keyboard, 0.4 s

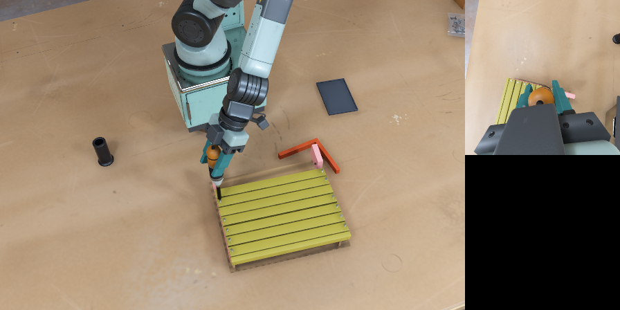R -96 984 747, -41 87 -29, -58 0 82, 39. Camera 1219, -4 78 62, 100 5 0

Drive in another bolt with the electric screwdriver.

> d1 f3 s1 x10
